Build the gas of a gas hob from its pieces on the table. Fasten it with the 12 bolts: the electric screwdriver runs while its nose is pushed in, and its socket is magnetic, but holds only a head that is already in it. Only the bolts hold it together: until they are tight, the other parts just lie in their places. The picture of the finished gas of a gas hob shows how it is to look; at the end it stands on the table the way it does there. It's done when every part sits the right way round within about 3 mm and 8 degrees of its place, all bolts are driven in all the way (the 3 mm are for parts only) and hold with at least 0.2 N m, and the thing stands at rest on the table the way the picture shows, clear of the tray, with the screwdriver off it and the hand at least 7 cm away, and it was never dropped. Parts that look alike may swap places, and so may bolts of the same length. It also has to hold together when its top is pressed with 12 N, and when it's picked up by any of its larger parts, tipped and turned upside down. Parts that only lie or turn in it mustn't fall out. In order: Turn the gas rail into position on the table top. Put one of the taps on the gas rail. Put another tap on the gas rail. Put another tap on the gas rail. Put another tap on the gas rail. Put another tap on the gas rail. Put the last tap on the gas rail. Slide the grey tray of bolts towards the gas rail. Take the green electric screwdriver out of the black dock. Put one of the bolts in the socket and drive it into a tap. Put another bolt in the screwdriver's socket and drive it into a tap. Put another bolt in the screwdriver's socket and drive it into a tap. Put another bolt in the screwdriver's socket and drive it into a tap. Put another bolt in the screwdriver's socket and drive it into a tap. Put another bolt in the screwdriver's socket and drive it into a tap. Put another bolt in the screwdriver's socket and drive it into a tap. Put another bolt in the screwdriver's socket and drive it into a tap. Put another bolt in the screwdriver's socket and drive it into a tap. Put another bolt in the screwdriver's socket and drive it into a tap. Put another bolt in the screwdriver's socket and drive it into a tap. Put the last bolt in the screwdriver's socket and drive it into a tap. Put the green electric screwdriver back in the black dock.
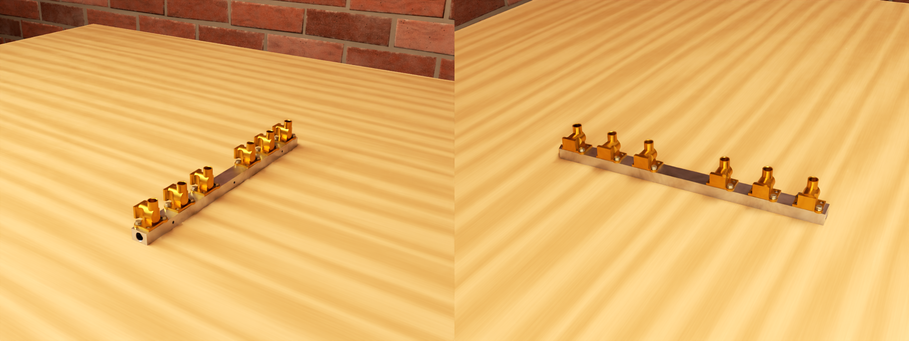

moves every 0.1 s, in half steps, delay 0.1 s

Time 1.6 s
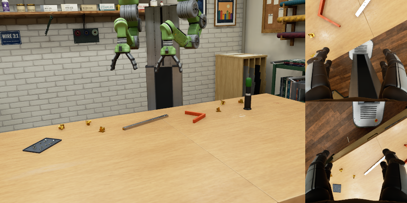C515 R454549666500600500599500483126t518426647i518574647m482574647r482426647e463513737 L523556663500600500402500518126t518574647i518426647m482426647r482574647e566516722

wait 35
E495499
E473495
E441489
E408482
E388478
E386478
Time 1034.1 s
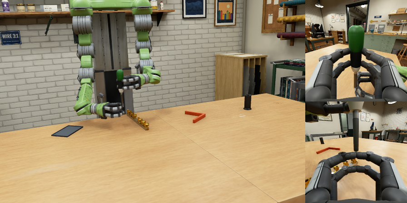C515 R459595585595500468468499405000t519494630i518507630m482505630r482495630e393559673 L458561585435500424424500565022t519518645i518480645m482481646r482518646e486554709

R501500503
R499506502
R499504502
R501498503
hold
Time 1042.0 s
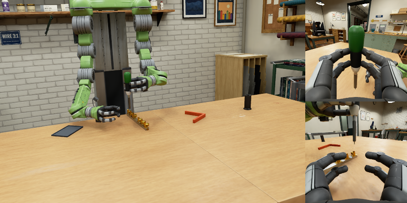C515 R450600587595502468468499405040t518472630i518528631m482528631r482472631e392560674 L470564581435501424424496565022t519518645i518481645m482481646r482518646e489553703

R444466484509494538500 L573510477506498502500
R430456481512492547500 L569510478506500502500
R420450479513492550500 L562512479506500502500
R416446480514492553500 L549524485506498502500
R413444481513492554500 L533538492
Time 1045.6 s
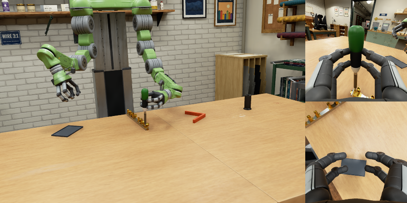C515 R398575574542591493485500401040t518472630i518528631m482528631r482472631e386537652 L488584572436504423423490563022t519518645i518480645m482481646r482518646e500551685

hold
hold
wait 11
L499498504
L499502504
L499504504
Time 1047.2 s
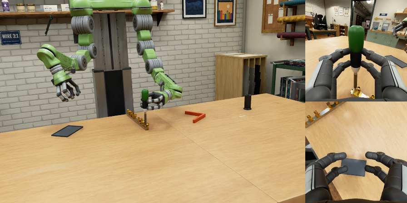C515 R398574574542591493485500401040t518472630i518528631m482528631r482472631e386537652 L488585572436504423423490563022t519518645i518480645m482481646r482518646e500551686

L501502503
L503498503
L502496505
L498498506
L494498504
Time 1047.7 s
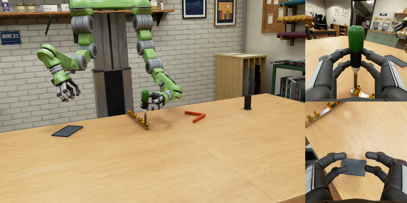C515 R398575574542591493485500401040t518472630i518528631m482528631r482472631e386537652 L489585572436504423423490563022t519518645i518481645m482481646r482518646e500551686

L495498502
L500498500
L504498501
L503498503502500501500
hold
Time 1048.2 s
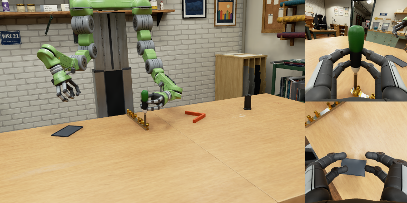C515 R398575574542591493485500401040t518472630i518528631m482528631r482472631e386537652 L488586572436504423423490563022t519518645i518480645m482481646r482518645e500551685

hold
hold
hold
hold
hold
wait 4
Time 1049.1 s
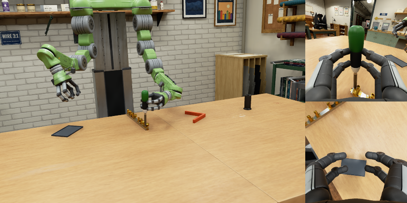C515 R398575574542591493485500401040t518472630i518528631m482528631r482472631e386537652 L488586572436505423423490563022t519518645i518481645m482480646r482518645e500551686

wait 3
L499496504498500499500
L497498507494500498500
L495498513491500496500
L494498515489500496500
L493498517489500496500
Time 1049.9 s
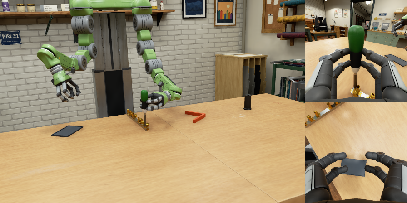C515 R398575574542591493485500401040t518472630i518528631m482528631r482472631e386537652 L488585574436502423423494564022t519518645i518481645m482481646r482518645e500552687

L494500515489500496500
L495500513493500497500
hold
hold
Lr500456470
L499498502500500500500
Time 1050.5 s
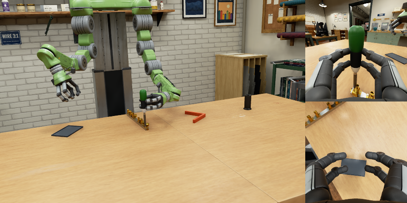C515 R398575574542591493485500401040t518472630i518528631m482528631r482472631e386537652 L487586576436499423423501564022t519518645i518481645m482480646r482518645e498553689

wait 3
L501500503
L502504501500502500500
L504506501
L503506503
L502508505
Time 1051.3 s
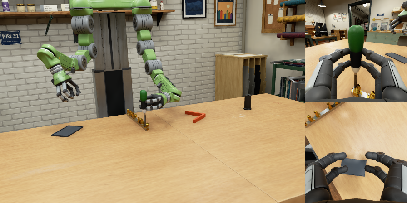C515 R398574575542591493485500401040t518472630i518528631m482528631r482472631e386537652 L487587576436499423423501564022t519518645i518480645m482481646r482518646e499553687

hold
L500506504
L500506504
hold
L501506503
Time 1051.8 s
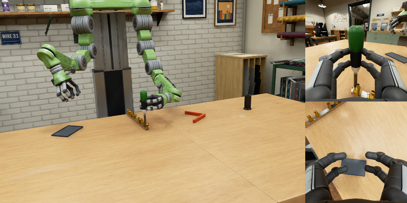C515 R398574575542591493485500401040t518472630i518528631m482528631r482472631e386537652 L487587576436499423423501564022t519518645i518480645m482481646r482518646e500553687

hold
hold
L500508504
hold
hold
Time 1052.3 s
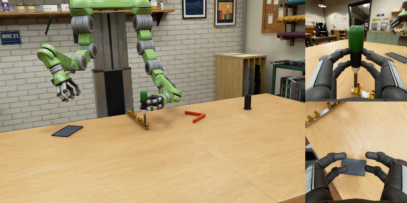C515 R398574575542591493485500401040t518472630i518528631m482528631r482472631e386537652 L487587576436499423423501564022t519518645i518480645m482481646r482519646e500553687

hold
L499508504
hold
L500508504
hold
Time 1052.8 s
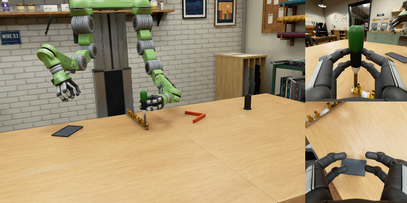C515 R398574575542591493485500401040t518472630i518528631m482528631r482472631e386537652 L487587575436499423423501564022t519518645i518480645m482481646r482519646e500553687

hold
L500508506
hold
L500508504
hold
